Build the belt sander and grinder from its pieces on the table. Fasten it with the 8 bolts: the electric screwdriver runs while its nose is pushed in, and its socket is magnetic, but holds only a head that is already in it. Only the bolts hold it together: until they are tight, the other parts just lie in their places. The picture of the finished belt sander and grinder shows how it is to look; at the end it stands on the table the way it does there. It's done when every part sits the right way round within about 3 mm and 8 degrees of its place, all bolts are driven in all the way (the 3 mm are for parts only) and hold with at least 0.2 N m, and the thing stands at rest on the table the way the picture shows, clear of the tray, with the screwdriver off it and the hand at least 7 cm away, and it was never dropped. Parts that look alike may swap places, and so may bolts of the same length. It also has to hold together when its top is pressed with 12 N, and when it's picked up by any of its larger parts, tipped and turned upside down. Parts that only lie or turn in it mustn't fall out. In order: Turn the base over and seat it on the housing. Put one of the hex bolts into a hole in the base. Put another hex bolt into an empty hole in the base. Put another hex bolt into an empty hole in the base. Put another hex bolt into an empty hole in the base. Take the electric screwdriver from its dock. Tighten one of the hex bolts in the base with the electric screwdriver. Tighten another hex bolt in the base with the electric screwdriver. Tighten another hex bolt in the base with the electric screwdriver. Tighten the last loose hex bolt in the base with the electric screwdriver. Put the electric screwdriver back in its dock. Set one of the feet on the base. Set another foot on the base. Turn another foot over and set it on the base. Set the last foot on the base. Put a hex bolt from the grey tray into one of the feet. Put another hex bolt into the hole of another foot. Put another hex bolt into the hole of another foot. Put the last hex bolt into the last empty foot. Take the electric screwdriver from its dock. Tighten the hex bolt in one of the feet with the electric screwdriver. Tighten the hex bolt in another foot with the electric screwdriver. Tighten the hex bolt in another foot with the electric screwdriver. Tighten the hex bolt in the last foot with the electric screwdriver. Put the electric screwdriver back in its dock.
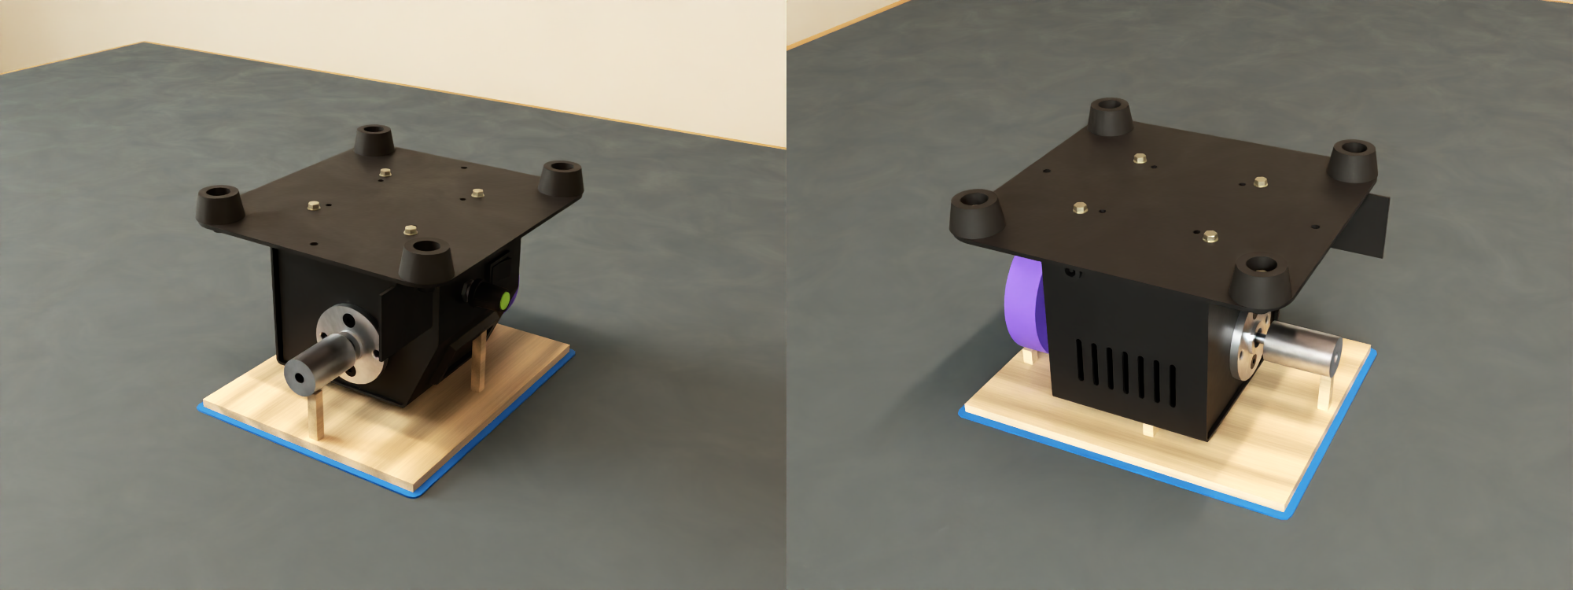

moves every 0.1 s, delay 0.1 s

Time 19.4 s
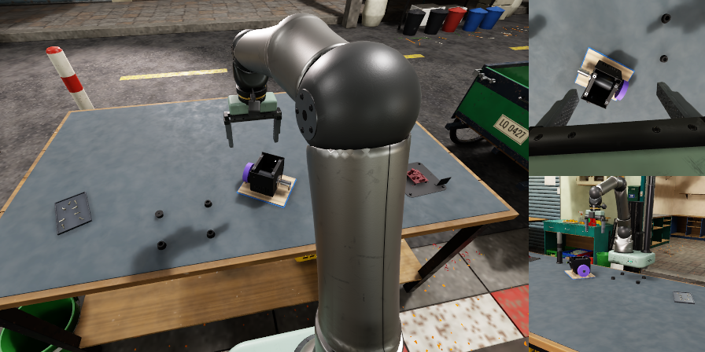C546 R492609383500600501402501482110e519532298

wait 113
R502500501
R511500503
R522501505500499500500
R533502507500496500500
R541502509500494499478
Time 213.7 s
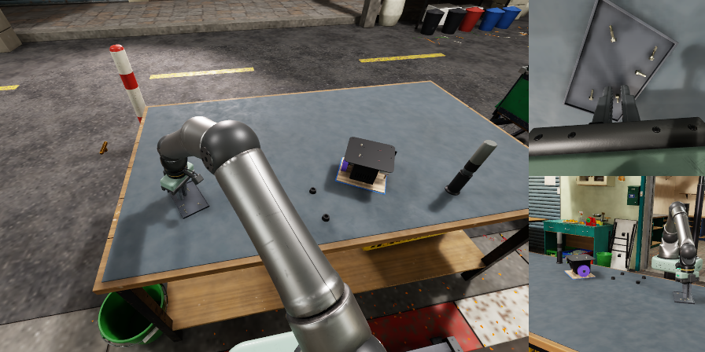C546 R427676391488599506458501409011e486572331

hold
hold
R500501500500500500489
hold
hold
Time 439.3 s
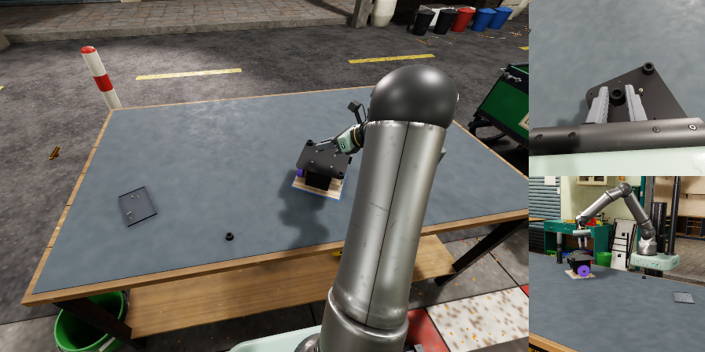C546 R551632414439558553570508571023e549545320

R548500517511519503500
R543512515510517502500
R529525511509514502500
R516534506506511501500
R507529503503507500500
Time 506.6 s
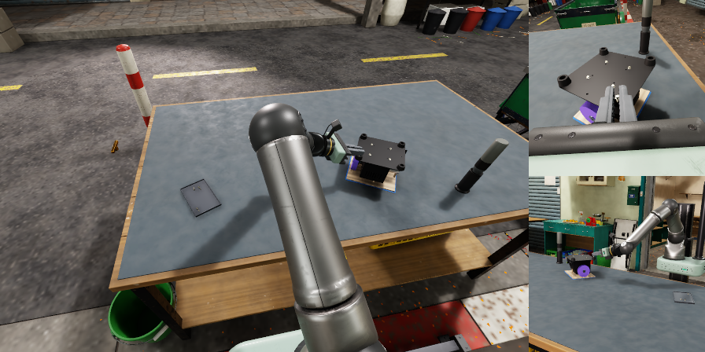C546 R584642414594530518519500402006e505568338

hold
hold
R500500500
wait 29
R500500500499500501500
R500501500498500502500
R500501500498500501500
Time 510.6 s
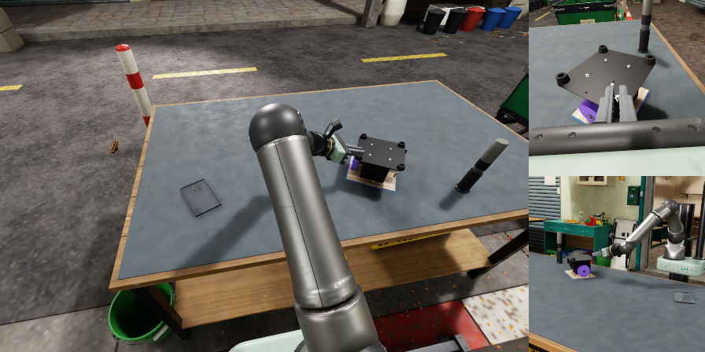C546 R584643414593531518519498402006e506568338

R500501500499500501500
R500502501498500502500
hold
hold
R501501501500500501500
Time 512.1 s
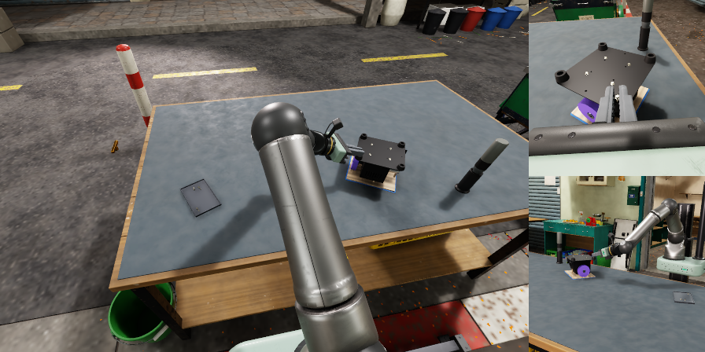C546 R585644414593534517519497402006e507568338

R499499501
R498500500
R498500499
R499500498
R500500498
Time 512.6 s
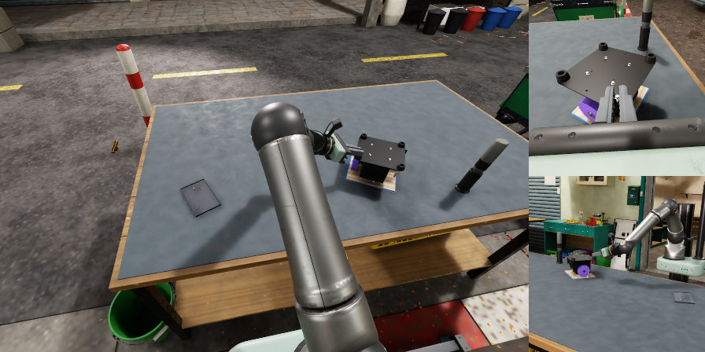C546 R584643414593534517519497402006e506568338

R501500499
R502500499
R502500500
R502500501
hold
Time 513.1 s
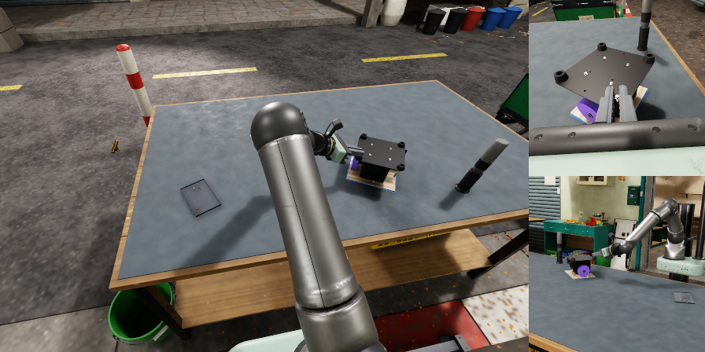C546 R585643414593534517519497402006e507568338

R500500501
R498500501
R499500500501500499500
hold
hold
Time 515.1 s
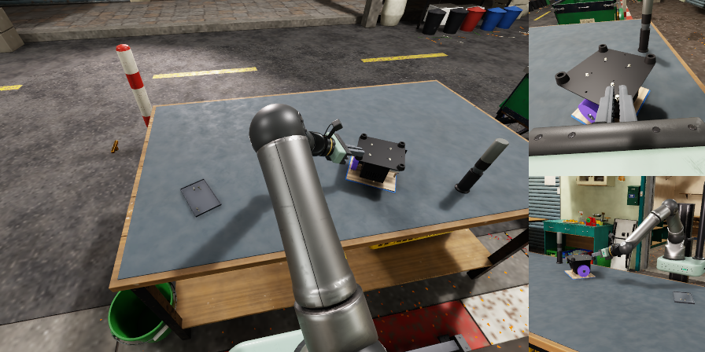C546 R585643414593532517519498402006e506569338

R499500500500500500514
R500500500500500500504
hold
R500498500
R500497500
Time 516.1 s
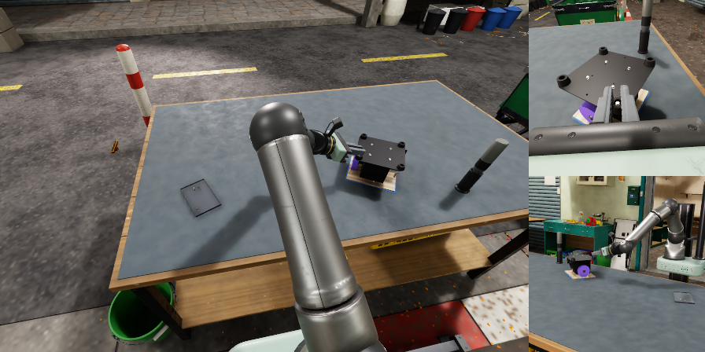C546 R585642414593532517519498402027e506568338

hold
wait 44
R500494500
R500484500
R491481499503501503500
R474486498508502506500
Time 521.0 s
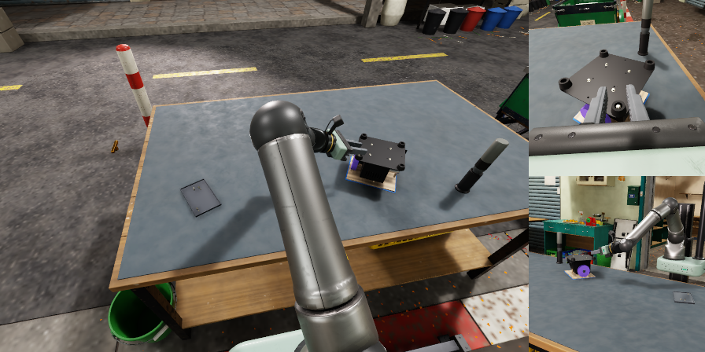C546 R584637414593532517519499402026e506564335

R460495497513504509494
R454503497516506511500
R452509497518507513500
R450511495518508514500
R451511493518509515500
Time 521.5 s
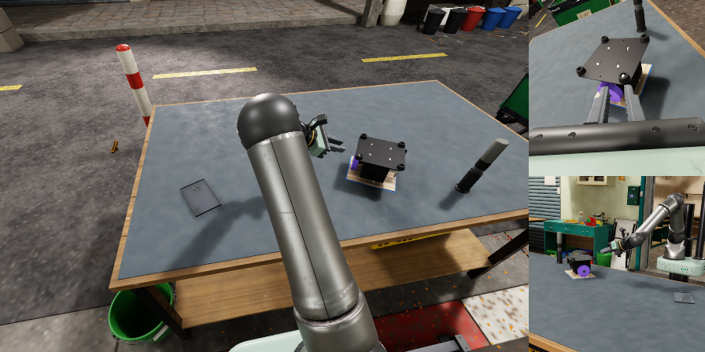C546 R561638413587545520506530405020e500558328

R451511493518509517500
R450511493517510518500
R449512494516511518500
R449513495515512519500
R449514494513512519500
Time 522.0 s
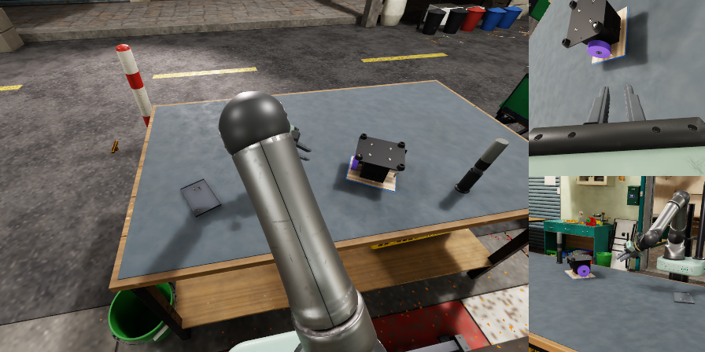C546 R532644409573565522474556422020e495555322

R450514494511512519500
R449513494510512520500
R449511494508512520500
R448512493506511520500
R447514492505510520500
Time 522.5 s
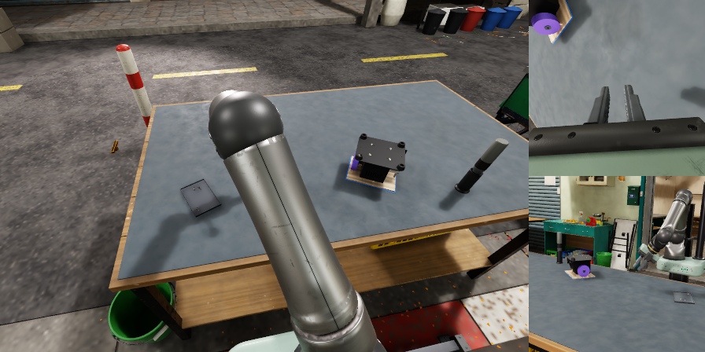C546 R503651406550584523437553443020e493553319

R446513493503510519500
R446512494501509518500
R447512496500508517500
R448511497499507516500
R448511496498506515500
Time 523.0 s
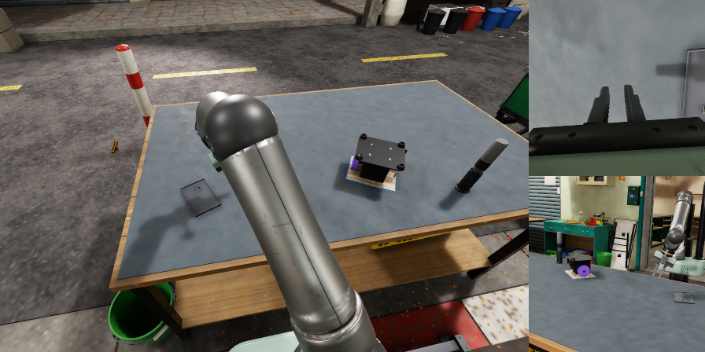C546 R472658402522596519413528459020e491556321

R448511494498505513500
R449509493497504512500
R451509493497503511500
R456511495498502509500
R466513496499501506500
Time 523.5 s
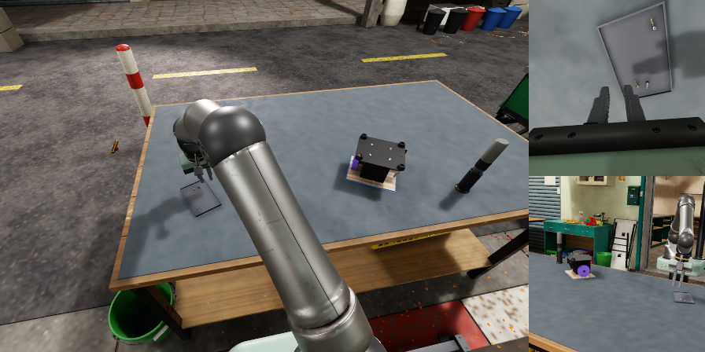C546 R444664399501599514406505466020e486564324

R480515497499500504500
R491511498
R497505500
hold
hold
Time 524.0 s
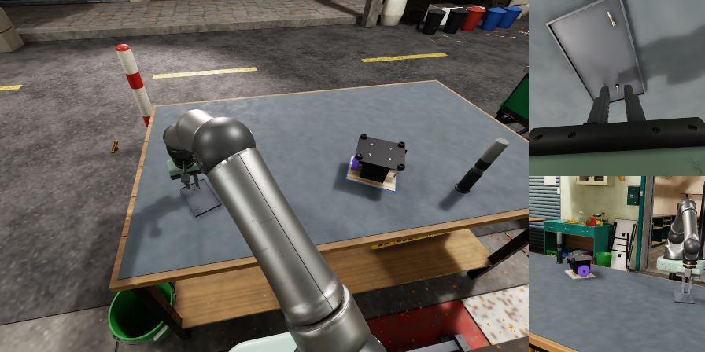C546 R436669398496599512406500467020e484567326

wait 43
R500501500
R500502500500501500500
R500504499
R500505499
R501505500
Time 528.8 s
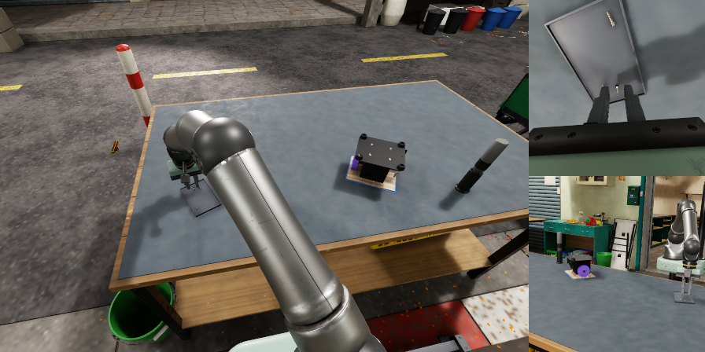C546 R436670398496599512405500467020e484568326

R501504500
R500504500
R500505500500501500500
R500505500500501500491
R500505500
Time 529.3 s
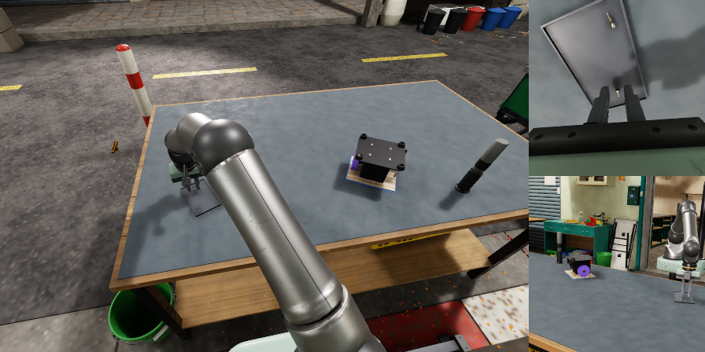C546 R436673398496599512405500468020e483569327

R500505500
R500505500
R500505500
R500505500
R500504500
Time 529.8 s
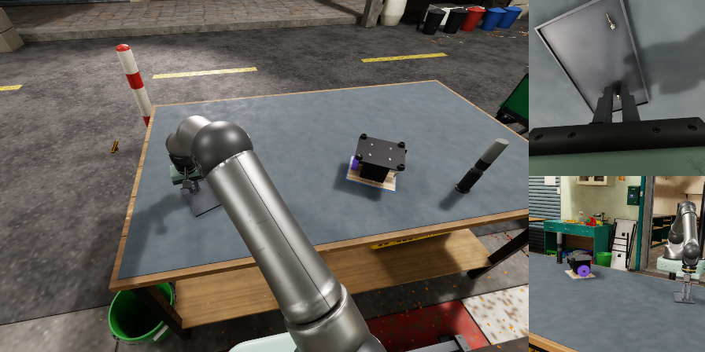C546 R436676398496599512405500468011e483570327

R500503500
R500502500
R500502500
R500502500500500500489
hold
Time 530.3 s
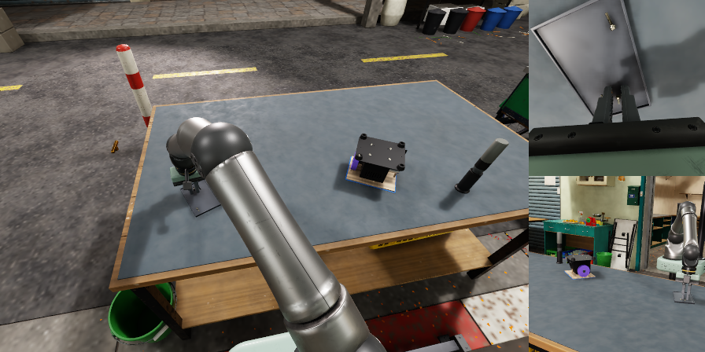C546 R436677398496599513405501468010e482571328

hold
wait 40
R500499500
R500491499
R505481499499502502500
R521479498497506504500
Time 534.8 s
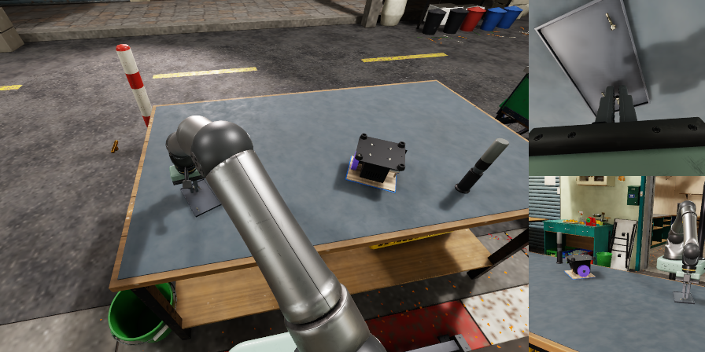C546 R437672398495599512405499469006e484568327

R537483499495509506500
R545487499494511508500
R548490498493512509500
R549492496493513510500
R547493495492515511500
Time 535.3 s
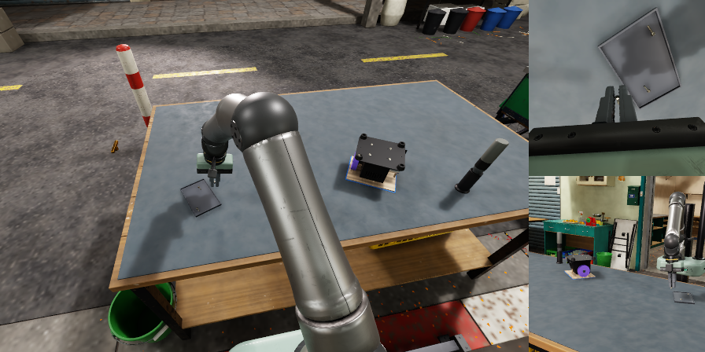C546 R462665396482598504402482492006e505556328

R546493496492516511500
R547492498491516511500
R547491498491517513500
R546490498491518514500
R546489498490519513500
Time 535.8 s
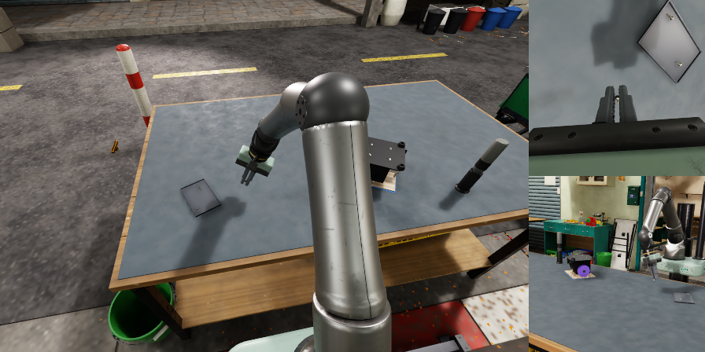C546 R488660395459591498412461528006e528550328

R546488499490519513500
R547489501490519514500
R547490502490519515500
R546490501490520515500
R545490499490520514500
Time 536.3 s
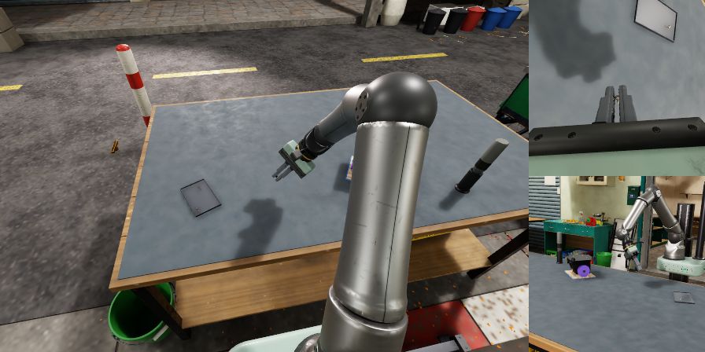C546 R514654395435576502443450565006e549550325

R546491499490520514500
R547491499490520515500
R546490500490520515500
R546490501490519514500
R548491501491519514500
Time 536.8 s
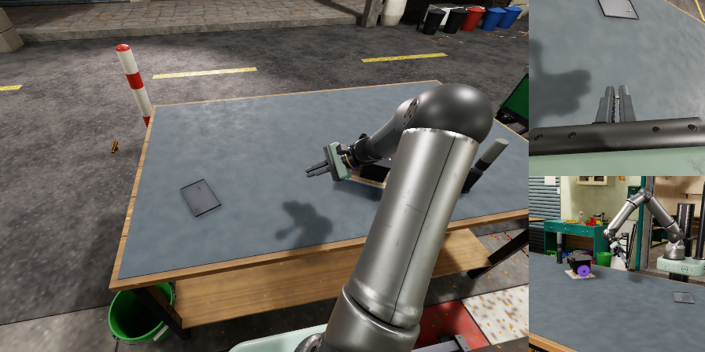C546 R540648395420558517487455589006e565553322

R550491500491519514500
R551490500491519513500
R550490500491518513500
R549491498491517513500
R550492498492517512500
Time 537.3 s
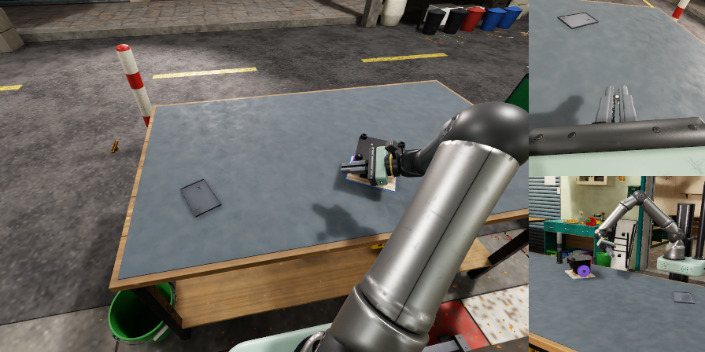C546 R569643395417541538529474592006e579558317

R550491499493516511500
R551491501493514510500
R551491501493513509500
R549492501494512509500
R548493501495511508500
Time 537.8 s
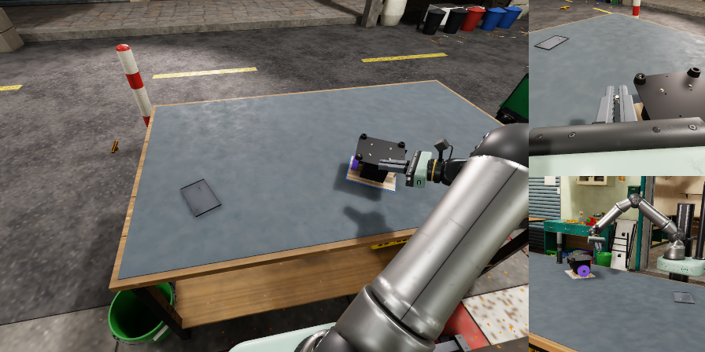C546 R597638395423532555556494582006e590564314

R543497501496509506500
R530501500
R516504500
R506503501500501500500
hold
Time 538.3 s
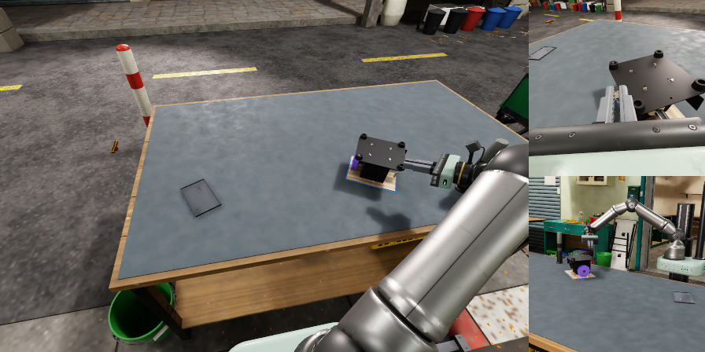C546 R611638395426530560563501578006e596570313

hold
hold
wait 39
R501500503
R504502510
R506504515499500500500
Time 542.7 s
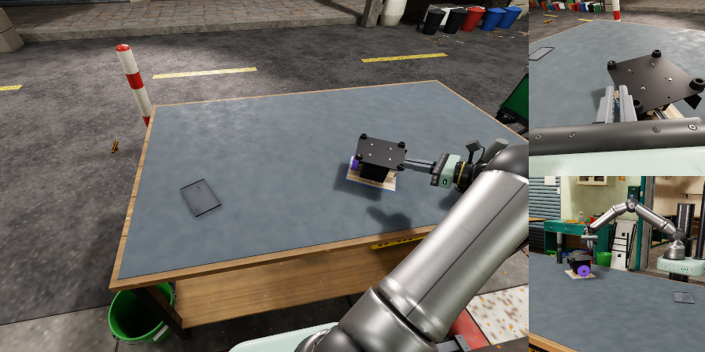C546 R612638397426530560563501577006e596572314

R506506516
R504507512
R502508506
R501506502499500500500
hold
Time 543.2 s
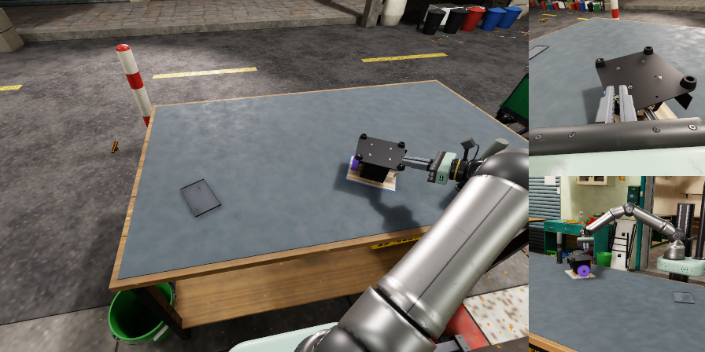C546 R614642402426531560563502577006e598578317

R500501500500500500500
hold
hold
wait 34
R500500500501500499500
R500501500501500498500
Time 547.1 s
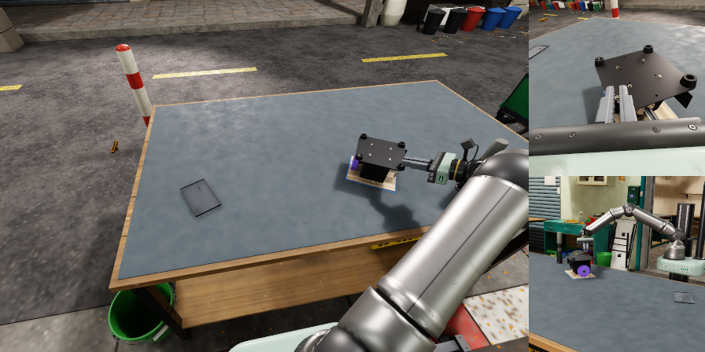C546 R614642402426531560563501577006e598578317

hold
R500501500
R500502500
R500502500
R500502500
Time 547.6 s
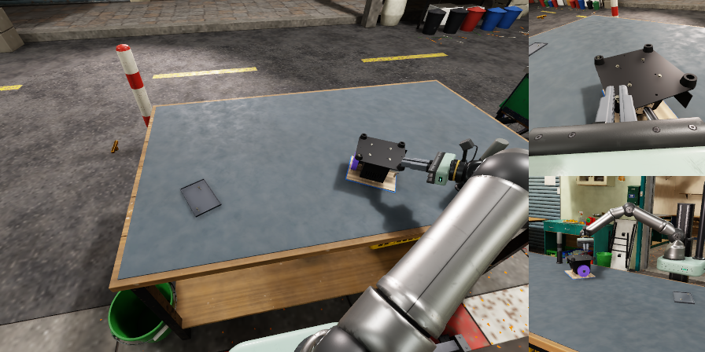C546 R614643402426531560563500577006e598578317

hold
hold
hold
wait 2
Re505500493
hold
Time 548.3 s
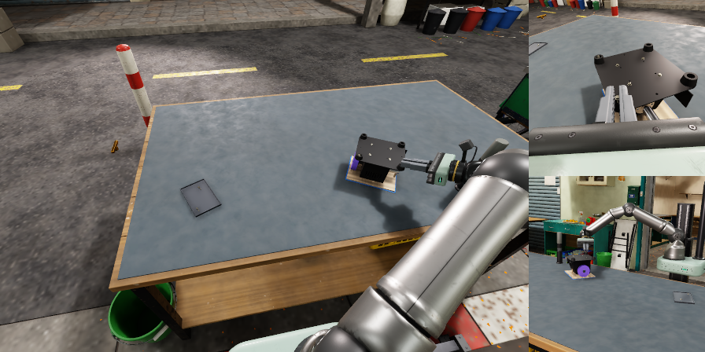C546 R614643402426531560563500577006e599578316

hold
hold
hold
hold
R500501500502500499500
R500501500503500498500
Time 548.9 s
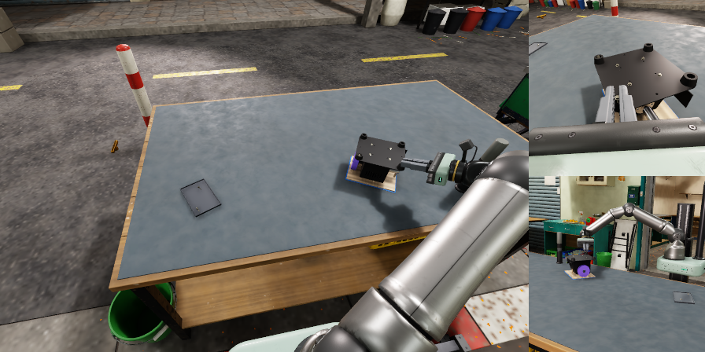C546 R614643402427531560563500577006e599578315

hold
hold
hold
R500500500500500500515
R500500500500500500504
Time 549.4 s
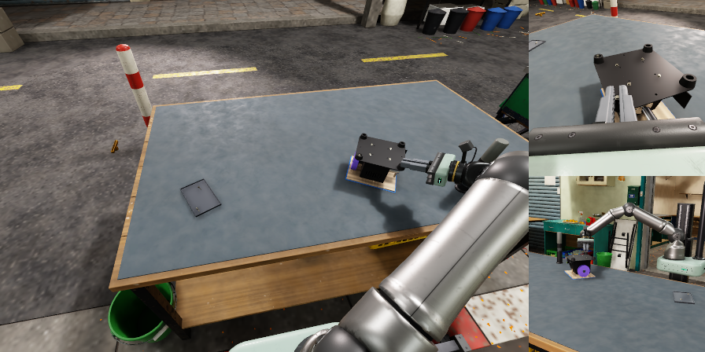C546 R614644402427531561563497577006e599577315

hold
R500498500
R500497500
R500496500
R500496500
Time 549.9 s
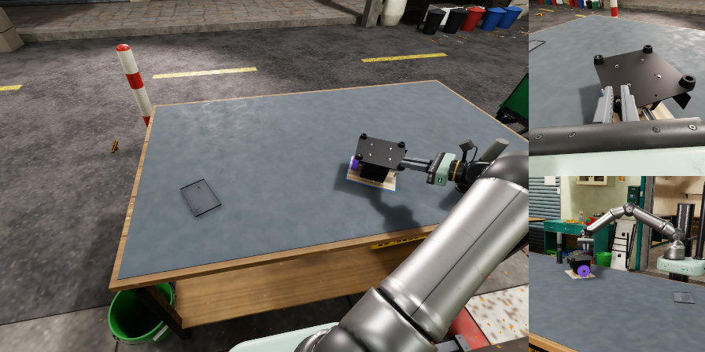C546 R614643402427531561563497577010e599577315

hold
R500500500500500500516
hold
hold
hold
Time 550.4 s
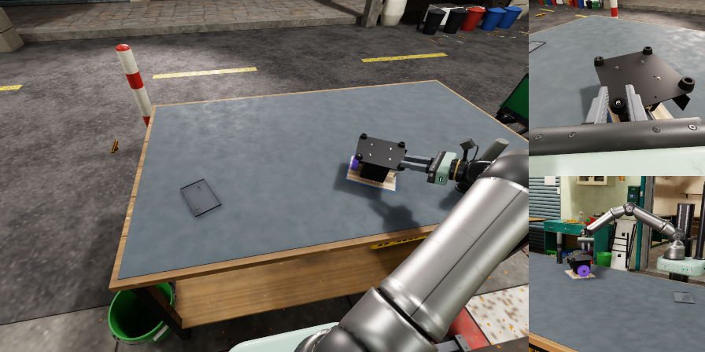C546 R614642402427531561563497577026e599577315

hold
hold
hold
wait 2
Re505500494
hold
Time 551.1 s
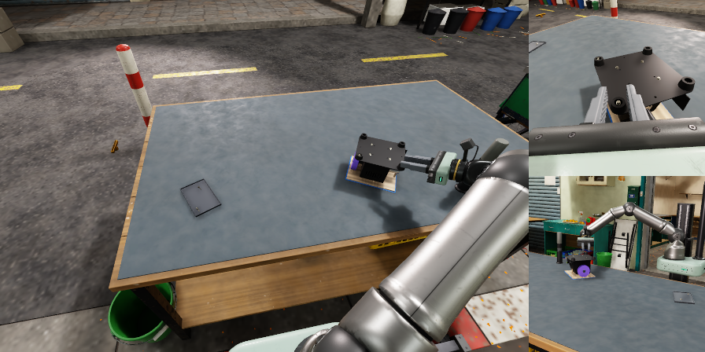C546 R614642402427531561563497577026e600577314

hold
hold
hold
hold
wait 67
R500493500
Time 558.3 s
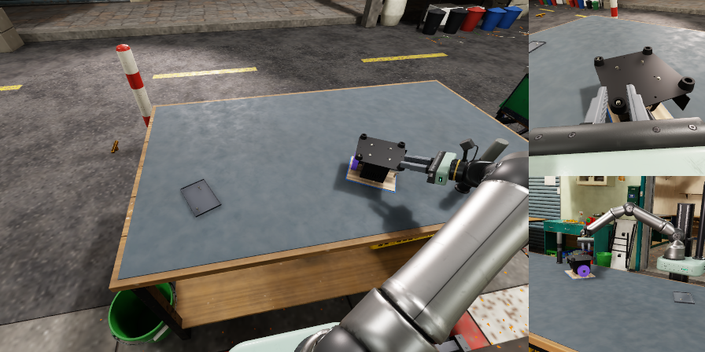C546 R614642402427531561563497577026e600577313

R500484500
R488482500496499501500
R471487499490498503494
R458495500486497504500
R453503501483496504500
